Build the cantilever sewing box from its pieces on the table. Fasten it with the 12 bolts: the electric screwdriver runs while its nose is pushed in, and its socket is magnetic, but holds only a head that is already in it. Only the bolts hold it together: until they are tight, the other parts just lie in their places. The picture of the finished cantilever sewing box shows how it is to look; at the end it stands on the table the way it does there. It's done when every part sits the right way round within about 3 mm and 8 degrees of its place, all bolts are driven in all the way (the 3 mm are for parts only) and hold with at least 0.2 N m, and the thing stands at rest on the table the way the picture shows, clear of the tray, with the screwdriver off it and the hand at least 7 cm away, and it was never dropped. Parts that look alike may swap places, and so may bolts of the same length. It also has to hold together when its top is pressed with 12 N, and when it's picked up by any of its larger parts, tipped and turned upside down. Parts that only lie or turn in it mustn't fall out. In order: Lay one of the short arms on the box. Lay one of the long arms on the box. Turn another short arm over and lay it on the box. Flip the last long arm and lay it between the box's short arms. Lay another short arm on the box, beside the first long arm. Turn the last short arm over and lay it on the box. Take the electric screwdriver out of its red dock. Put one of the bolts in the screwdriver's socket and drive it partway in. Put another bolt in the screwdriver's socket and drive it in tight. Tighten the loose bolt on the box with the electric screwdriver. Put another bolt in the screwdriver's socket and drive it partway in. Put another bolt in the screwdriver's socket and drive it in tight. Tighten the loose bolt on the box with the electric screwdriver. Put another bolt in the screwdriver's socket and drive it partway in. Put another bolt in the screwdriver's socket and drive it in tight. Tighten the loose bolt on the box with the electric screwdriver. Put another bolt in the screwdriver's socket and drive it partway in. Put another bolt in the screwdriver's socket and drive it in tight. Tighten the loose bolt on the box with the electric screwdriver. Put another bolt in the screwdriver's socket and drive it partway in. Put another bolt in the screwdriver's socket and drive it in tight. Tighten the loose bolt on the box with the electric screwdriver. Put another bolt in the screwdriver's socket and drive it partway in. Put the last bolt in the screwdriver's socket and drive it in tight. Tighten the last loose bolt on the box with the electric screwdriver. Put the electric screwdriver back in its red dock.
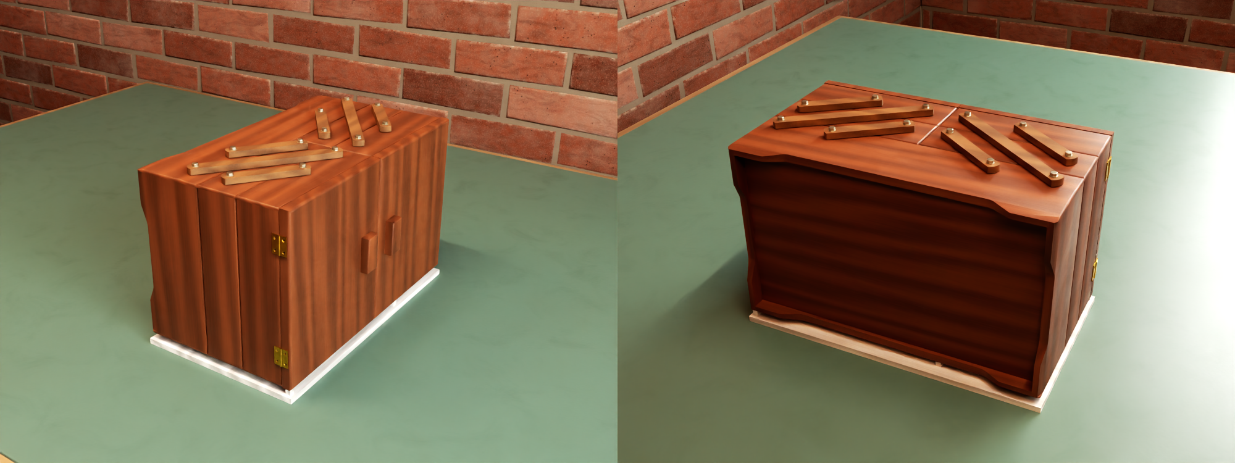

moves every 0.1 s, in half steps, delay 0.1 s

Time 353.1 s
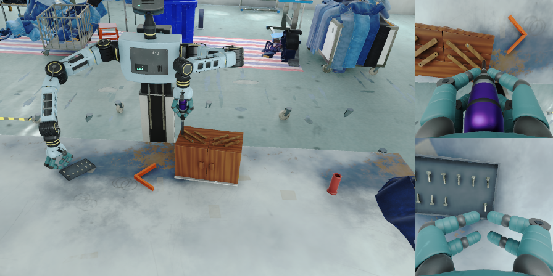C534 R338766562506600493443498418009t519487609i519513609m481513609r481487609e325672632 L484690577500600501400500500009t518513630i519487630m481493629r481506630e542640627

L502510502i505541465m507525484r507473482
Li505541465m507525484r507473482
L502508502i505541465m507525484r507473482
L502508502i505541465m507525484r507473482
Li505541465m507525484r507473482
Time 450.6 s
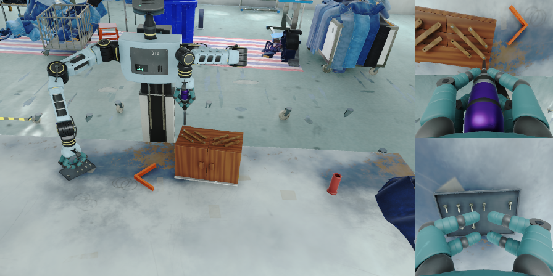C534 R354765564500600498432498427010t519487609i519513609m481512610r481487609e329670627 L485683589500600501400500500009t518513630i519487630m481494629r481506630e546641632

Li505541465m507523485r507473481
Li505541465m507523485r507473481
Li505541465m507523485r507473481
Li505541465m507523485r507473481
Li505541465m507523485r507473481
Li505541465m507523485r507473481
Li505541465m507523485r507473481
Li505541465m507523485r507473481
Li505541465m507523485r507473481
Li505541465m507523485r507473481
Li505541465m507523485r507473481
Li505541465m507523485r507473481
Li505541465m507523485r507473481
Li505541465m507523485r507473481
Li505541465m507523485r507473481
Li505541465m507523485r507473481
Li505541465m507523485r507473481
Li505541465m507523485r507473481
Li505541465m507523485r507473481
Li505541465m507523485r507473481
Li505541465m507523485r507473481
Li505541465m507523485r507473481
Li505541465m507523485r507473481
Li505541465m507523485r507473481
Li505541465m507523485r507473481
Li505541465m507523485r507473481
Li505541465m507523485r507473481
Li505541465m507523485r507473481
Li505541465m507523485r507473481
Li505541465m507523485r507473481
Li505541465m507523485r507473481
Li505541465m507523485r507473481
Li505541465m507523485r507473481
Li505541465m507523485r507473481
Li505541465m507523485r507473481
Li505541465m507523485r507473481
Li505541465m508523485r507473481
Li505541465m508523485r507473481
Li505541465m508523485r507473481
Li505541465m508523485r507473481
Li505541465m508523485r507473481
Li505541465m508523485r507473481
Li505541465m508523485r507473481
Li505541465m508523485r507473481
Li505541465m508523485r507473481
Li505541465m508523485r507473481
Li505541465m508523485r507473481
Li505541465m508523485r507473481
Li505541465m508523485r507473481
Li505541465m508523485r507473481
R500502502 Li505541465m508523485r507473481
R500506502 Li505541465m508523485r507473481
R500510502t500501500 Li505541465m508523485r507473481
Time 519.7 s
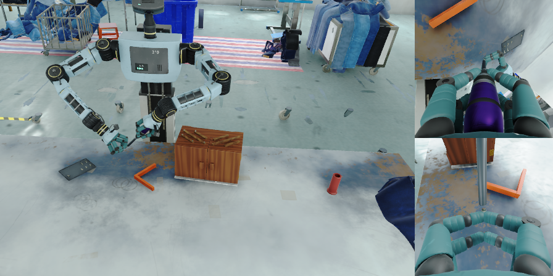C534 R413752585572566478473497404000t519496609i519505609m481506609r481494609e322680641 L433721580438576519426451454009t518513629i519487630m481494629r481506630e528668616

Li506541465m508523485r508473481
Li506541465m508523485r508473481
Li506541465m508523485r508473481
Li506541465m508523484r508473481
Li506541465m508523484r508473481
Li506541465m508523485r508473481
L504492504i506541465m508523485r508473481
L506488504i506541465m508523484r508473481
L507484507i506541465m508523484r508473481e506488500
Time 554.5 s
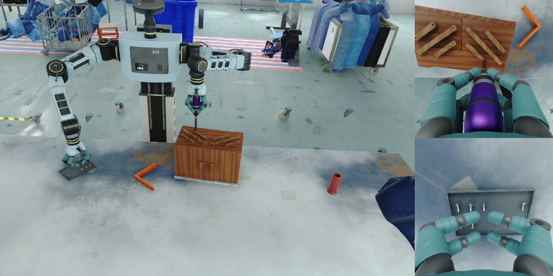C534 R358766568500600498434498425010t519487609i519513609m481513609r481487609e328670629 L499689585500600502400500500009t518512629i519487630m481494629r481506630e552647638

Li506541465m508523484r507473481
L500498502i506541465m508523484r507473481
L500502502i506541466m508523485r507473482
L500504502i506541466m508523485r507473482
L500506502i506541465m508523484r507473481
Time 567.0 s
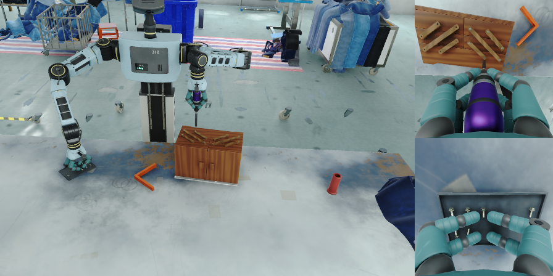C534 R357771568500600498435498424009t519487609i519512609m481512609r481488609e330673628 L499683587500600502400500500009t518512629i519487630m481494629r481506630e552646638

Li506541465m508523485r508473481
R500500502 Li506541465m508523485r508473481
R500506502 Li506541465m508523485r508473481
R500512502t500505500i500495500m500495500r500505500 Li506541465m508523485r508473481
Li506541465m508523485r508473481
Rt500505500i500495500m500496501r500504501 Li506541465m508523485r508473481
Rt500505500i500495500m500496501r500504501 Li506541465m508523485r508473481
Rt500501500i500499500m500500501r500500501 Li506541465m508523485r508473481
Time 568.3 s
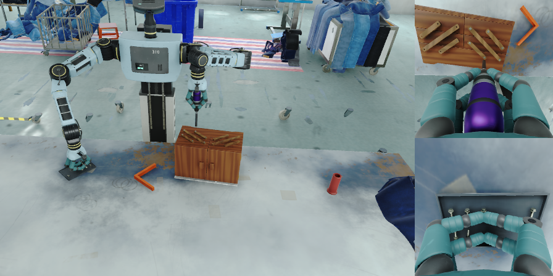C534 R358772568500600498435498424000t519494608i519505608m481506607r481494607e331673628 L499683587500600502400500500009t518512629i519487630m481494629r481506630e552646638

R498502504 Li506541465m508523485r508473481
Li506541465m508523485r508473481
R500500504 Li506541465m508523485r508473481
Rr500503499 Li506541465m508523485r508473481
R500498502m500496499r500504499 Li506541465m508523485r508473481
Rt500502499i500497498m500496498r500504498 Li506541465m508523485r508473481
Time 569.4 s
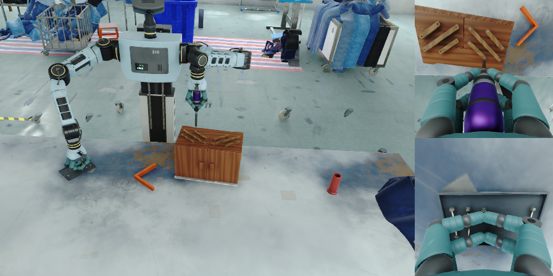C534 R357772568500600498435498424000t519495608i519505608m481506608r481494608e330673628 L499683587500600502400500500009t518512629i519487630m481494629r481506630e552646638

R498492502r500506497 Li506541465m508523485r508473481
R500490500 Li506541465m508523485r508473481
R500488500 Li506541465m508523485r508473481
R500484502i500495496 Li506541465m508523485r508473481
R500480502 Li506541465m508523485r508473481
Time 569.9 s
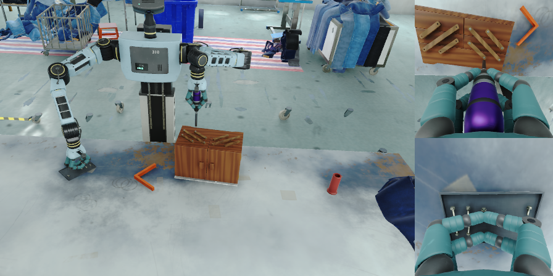C534 R357770568500600498435498424000t519495608i519505609m481506609r481494609e329672628 L499683587500600502400500500009t518512629i519487630m481494629r481506630e552646638

R500480504 Li506541465m508523485r508473481
R500484502 Li506541465m508523485r508473481
Li506541465m508523485r508473481
Li506541465m508523485r508473481
Li506541465m508523485r508473481
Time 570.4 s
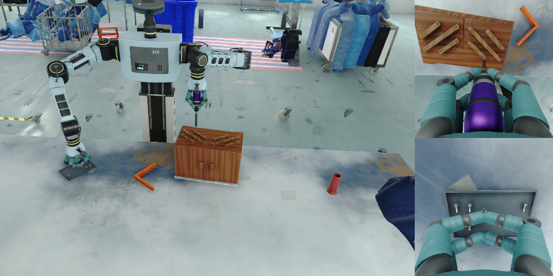C534 R357767568500600498435498424000t519495608i519505609m481506609r481494609e328671629 L499683587500600502400500500009t518512629i519487630m481494629r481506630e552646638

Li506541465m508523485r508473481
Li506541465m508523485r508473481
Li506541465m508523485r508473481
Li506541465m508523485r508473481
Li506541465m508523485r508473481
Li506541465m508523485r508473481
Li506541465m508523485r508473481
Li506541465m508523485r508473481
Li506541465m508523485r508473481
Li506541465m508523485r508473481
Li506541465m508523485r508473481
R504490504498498498500 L490496501500500502500i506541465m508523485r508473481
R507472507496496494500 L474496500502500506500i506541465m508523485r508473481
R521462512495492488500 L450496496503500512500i506541465m508523485r508473481
R539462517493490481500 L430494494505500518500i506541465m508523485r508473481
R555468520492486477500 L412494491506502523500i506541465m508523485r508473481
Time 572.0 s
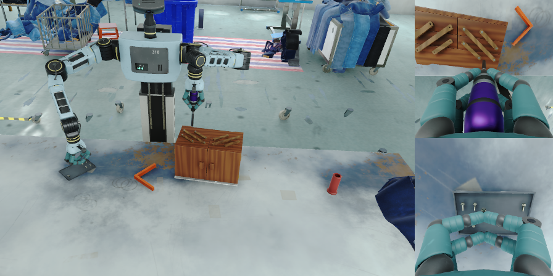C534 R361762569506600495438500422000t519495608i519505609m481506609r481494609e325669631 L492683586495600504400495500009t518512629i519487630m481494629r481506630e549646635

R562474523492484473500 L402496490506502527500i506541465m508523485r508473481
R566478523490484471500 L396498490508502529500i506541465m508523485r508473481
R567478521490484471500 L394498492508500529500i506541465m508523485r508473481
R566480523488484471500 L394504494508500531500i506541465m508523485r508473481
R566482523488484471500 L398512494508500531500i506541465m508523485r508473481e467514465
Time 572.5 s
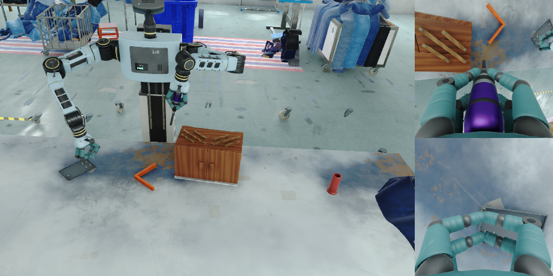C534 R375757573525596490448505415000t519495608i519505609m481506609r481494609e322668636 L471683583476597510403476500009t518512629i519487630m481494629r481506630e541647625

R568482525488484471500 L404526494507502533500i506541465m508523485r508473481
R570482526486486473500 L414542491507500535500i506541465m508523485r508473481
R572482526486486473500 L424562492505500535500i506541465m508523485r508473481
R572482524484486473500 L434578493505500533500i506541465m508523485r508473481
R572482524484486473500 L444588496506500531500i506541465m508523485r508473481
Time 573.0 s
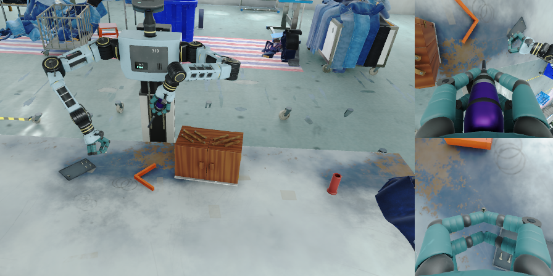C534 R390753578545588485459505409000t519495608i519505609m481506609r481494609e320669639 L452693581455588515411454499009t518512629i519487630m481494629r481506630e536655620

R570482524484486473500 L452594496506500529500i506541465m508523485r508473481
R570482524484486473500 L456592499506500527500i506541465m508523485r508473481
R568484523482486472500 L460586503504500522500i506541465m508523485r508473481
R568486523482488472500 L461576505503500516500i506541465m508523485r508473481e484540495
R566490523482488472500e504528502 L463566507i506541465m508523485r508473481
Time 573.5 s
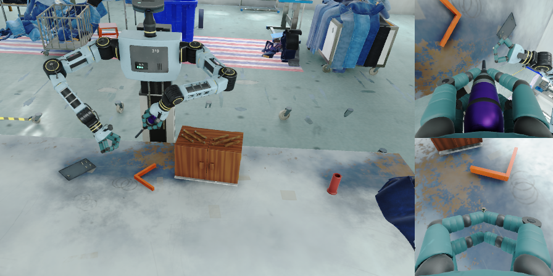C534 R405750582562576480469501405000t519495608i519505609m481506609r481494609e320673640 L441711581440578520420439497009t518512629i519487630m481494629r481506630e533666619

R556502523484490477500 L465552509i506541465m508523485r508473481
R539518515487492483500 L471538510i506541465m508523485r508473481
R523526510491496489500 L479524508i506541465m508523485r508473481
L490514505i506541465m508523485r508473481
R504508504 L496504504i506541465m508523485r508473481
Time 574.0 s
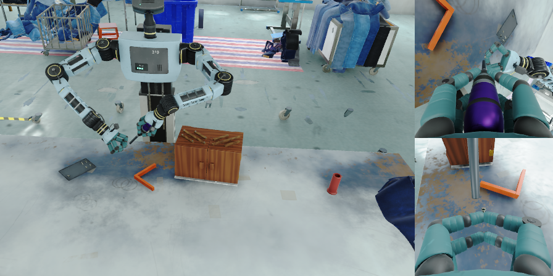C534 R413752585572566478473496404000t519495608i519505608m481506609r481494609e322679641 L436720582439577520421438497009t518512629i519487630m481494629r481506630e530670618

Li506541465m508523485r508473481
Li506541465m508523485r508473481
Li506541465m508523485r508473481
Li506541465m508523485r508473481
Li506541465m508523485r508473481
Li506541465m508523485r508473481
Li506541465m508523485r508473481
Li506541465m508523485r508473481
Li506541465m508523485r508473481
Li506541465m508523485r508473481
Li506541465m508523485r508473481
Li506541465m508523485r508473481
Li506541465m508523485r508473481
Li506541465m508523485r508473481
Li506541465m508523485r508473481
Li506541465m508523485r508473481
Li506541465m508523485r508473481
Li506541465m508523485r508473481
Li506541465m508523485r508473481
L500500500500498500500i506541465m508523485r508473481
L496506496502496500500i506541465m508523485r508473481
L492512495502494500500i506541465m508523485r508473481
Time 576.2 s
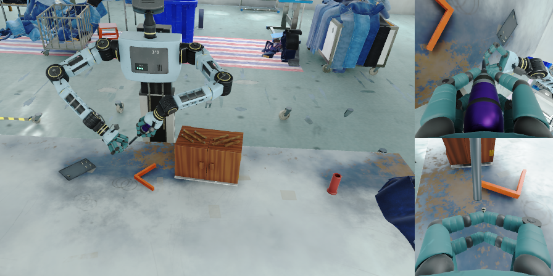C534 R413753585572566477473496404000t519495608i519505608m481506609r481494609e322679641 L435720582439577519422438496009t518512629i519487630m481494629r481506630e529670618

L490512497i506541465m508523485r508473481
L492508499500496500500i506541465m508523485r508473481
Li506541465m508523485r508473481
Li506541465m508523485r508473481
Li506541465m508523485r508473481
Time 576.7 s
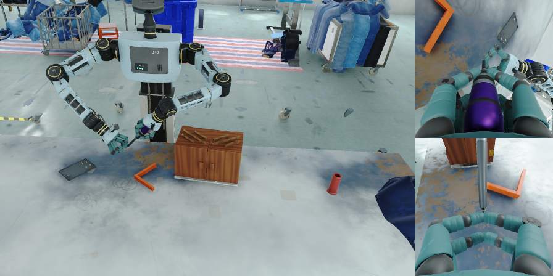C534 R413753585572566477473496404000t519495608i519505608m481506609r481494609e322679641 L433722581438576518422438493009t518512629i519487630m481494629r481506630e528671617

Li506541465m508523485r508473481
Li506541465m508523485r508473481
Li506541465m508523485r508473481
Li506541465m508523485r508473481
Li506541465m508523485r508473481
Li506541465m508523485r508473481
Li506541465m508523485r508473481
R502496502t500504497i500493495m500492494r500508494 Li506541465m508523485r508473481
Rt500507495i500489491m500489491r500511491 Li506541465m508523485r508473481
Rt500507494m500488490r500512490 Li506541465m508523485r508473481
R502498502 Li506541465m508523485r508473481
R504498502 Li506541465m508523485r508473481
R504496502 Li506541465m508523485r508473481
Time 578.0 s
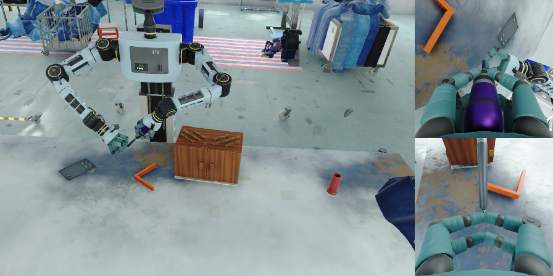C534 R413752585572566477473496404000t519495608i519505609m481505608r481495608e322679641 L433722581438576518422438493009t518512629i519487630m481494629r481506630e528671617

Rt500507495 Li506541465m508523485r508473481
Li506541465m508523485r508473481
R500496502i500488490 Li506541465m508523485r508473481
Li506541465m508523485r508473481
R500496500 Li506541465m508523485r508473481
Li506541465m508523485r508473481
R502496500 Li506541465m508523485r508473481
R504498500 Li506541465m508523485r508473481
R504498502i500488489 Li506541465m508523485r508473481
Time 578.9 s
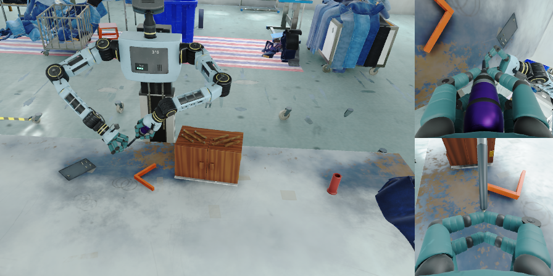C534 R413752585572566477473496404000t519495608i519505609m481505608r481495608e322679641 L434722581438576518422438493009t518512629i519487630m481494629r481506630e528671617

R504498504 Li506541465m508523485r508473481
Li506541465m508523485r508473481
R502496504 Li506541465m508523485r508473481
Li506541465m508523485r508473481
R500496502 Li506541465m508523485r508473481
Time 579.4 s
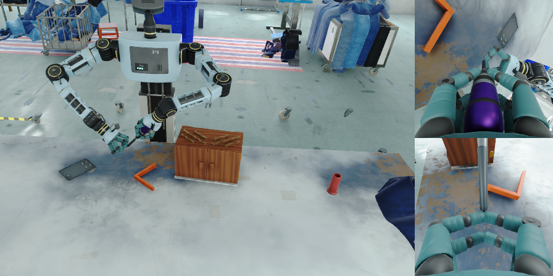C534 R414752585572566477473496404000t519495608i519505609m481505608r481495608e322679641 L434722581438576518422438493009t518512629i519487630m481494629r481506630e528671617

Li506541465m508523485r508473481
Li506541465m508523485r508473481
Li506541465m508523485r508473481
R502498502 Li506541465m508523485r508473481
Li506541465m508523485r508473481
Li506541465m508523485r508473481
Ri500488488 Li506541465m508523485r508473481
Rt500506496i500488489m500489491r500511491 Li506541465m508523485r508473481
Rt500505497i500491491m500491493r500509493 Li506541465m508523485r508473481
Rt500503498i500492493m500493495r500507495 Li506541465m508523485r508473481
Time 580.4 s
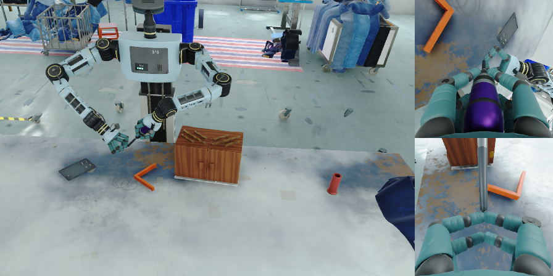C534 R414751585572566477473496404000t519495608i519505609m481505609r481495609e322679641 L434722581438576518422438493009t518512629i519487630m481494629r481506630e528671617

R500498502t500502499i500494494m500495496r500505496 Li506541465m508523485r508473481
R498500504i500497497m500496497r500504497 Li506541465m508523485r508474481
R498504504i500497498 Li506541465m508523485r508473481
R496506504i500498499m500496498r500504498 Li506541465m508523485r508473481
R498506504 Li506541465m508523485r508473481
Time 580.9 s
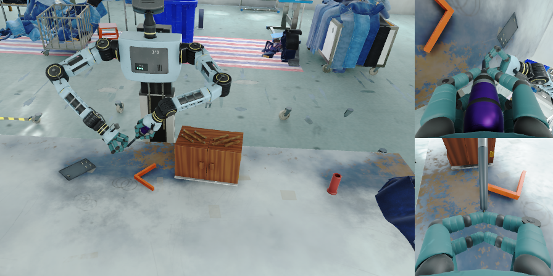C534 R413752585572566477473496404000t519495608i519504608m481506609r481494609e322679641 L433722581438576518422438493009t518512629i519487630m481494629r481506630e528671617

R498506504t500501499 Li506541465m508523485r508474481
Rm500496498r500503498 Li506541465m508523485r508474481
R500502502i500498499m500497498 Li506541465m508523485r508474482
Li506541465m508523485r508474482
Li506541465m508523485r508474482
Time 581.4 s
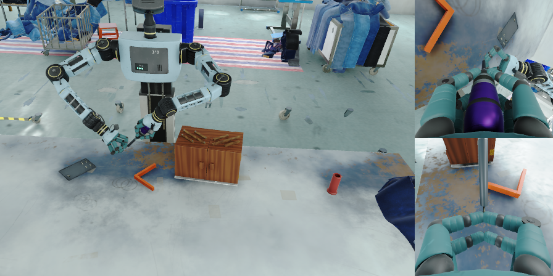C534 R413753585572566477473496404000t519495608i519504608m481506610r481494609e322679641 L433722581438577518421438493009t518512629i519487630m481494629r481506630e528671617

Li506541465m508523485r508474482
Li506541465m508523485r508474482
Li506541465m508523485r508474482
Li506541465m508523485r508474482
Li506541465m508523485r508474482
Li506541465m508523485r508474482
Li506541465m508523485r508474482
Li506541465m508523485r508474482
Li506541465m508523485r508474482
Li506541465m508523485r508474482
Li506541465m508523485r508474482
Li506541465m508523485r508474482
Li506541465m508523485r508474482
Li506541465m508523485r508474482
Li506541465m508523485r508474482
Li506541465m508523485r508474482
Li506541465m508523485r508474482
Li506541465m508523485r508474482
Li506541465m508523485r508474482
Li506541465m508523485r508474482
Li506541465m508523485r508474482
Li506541465m508523485r508474482
Li506541465m508523485r508474482
Li506541465m508523485r508474482
Li506541465m508523485r508474482
R500500502t500501500i500499499 L504494502i506541465m508523485r508474482
R496504504t500498500i500502500m500500499r500500499 L510486499i506541465m508523485r508474482
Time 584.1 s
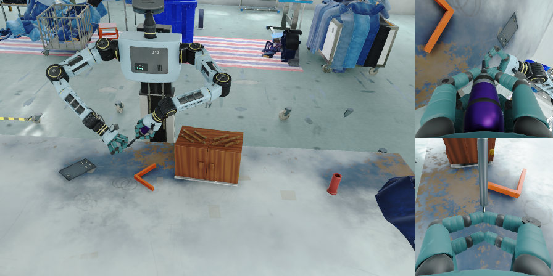C534 R413753585572566477473496404000t519495608i519504608m481506610r481494609e322679641 L433722581438577518421438493009t518512629i519487630m481494629r481506630e528671617

R494508504502502500500t500494500i500506500m500505499r500495499 L518474497i506541465m508523485r508474482
R490508501506504498500t500492500i500508500m500507499r500493499 L524460496500500498500i506541465m508523485r508474482
R488506501512510499500r500494500 L530448496498500496500i506541465m508523485r508474482
R482506499524522500500m500503500 L533434495499500492500i506541465m508523485r508474482
R478504496536534499500 L537422495497500488500i506541465m508523485r508474482
